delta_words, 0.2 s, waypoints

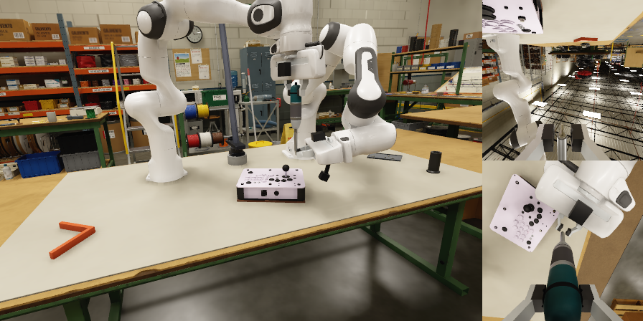R 158 41 810, 0 100 0, 48 0 -88, 34. L 171 227 809, -99 15 3, -3 0 -100, 17. Camera 1172, -2 29 96, 100 5 0

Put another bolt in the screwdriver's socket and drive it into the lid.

R left 1 down 1 away 6 tipaway 0 close 34 L right 32 up 1 away 4 tipaway 1
